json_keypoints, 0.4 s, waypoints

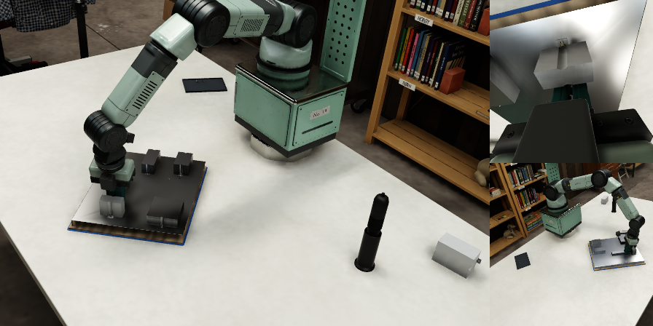R 558 13 800, -13 -12 -98, 70 -71 0, 10. Camera 1040 1033 1687, -54 -62 -57, -78 62 7
{"arm": {"points": [574.3, 27.4, 918.2, 548.0, 23.2, 800.3, 568.9, 1.9, 800.1]}}

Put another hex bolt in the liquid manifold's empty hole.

{"arm": {"points": [576.7, 29.8, 934.3, 550.2, 25.7, 816.4, 571.2, 4.2, 816.2]}}
